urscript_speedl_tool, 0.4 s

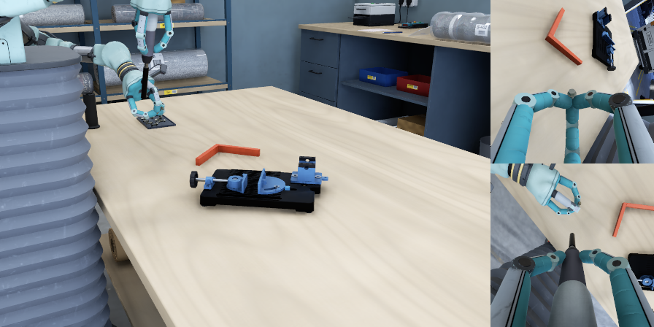R -240 137 1222, -19 96 19, 71 26 -65, 23, tips 0 -19 146, 17 10 146, -16 9 146. L -247 332 1323, 57 59 -57, 37 -80 -47, 0, tips 0 8 133, 8 -4 133, -6 -3 132. Base. Camera 438, 0 34 94, 100 1 0

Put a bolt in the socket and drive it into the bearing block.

speedl(in_tool([0.060, 0.112, -0.050, 0.30, 0.01, 0.00]), a=5) # right
rq_move(241) # right
set_thumb([0.000, 0.000, 0.000]) # right
set_index([0.000, 0.000, 0.000]) # right
set_middle([0.000, 0.000, 0.000]) # right
speedl(in_tool([0.000, 0.000, 0.000, 0.00, 0.00, 0.00]), a=5) # left
rq_move(255) # left
set_thumb([0.000, 0.000, -0.002]) # left
set_index([0.000, 0.000, -0.002]) # left
set_middle([0.000, -0.002, 0.000]) # left
set_base([0.000, 0.000, 0.000])
